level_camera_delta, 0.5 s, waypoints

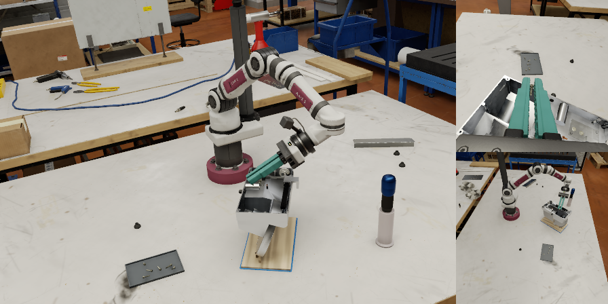R 3 585 1007, -87 48 -14, -18 -3 98, 6. Camera 818, -4 45 89, 99 10 0

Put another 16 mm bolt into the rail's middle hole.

R574503525491485534494
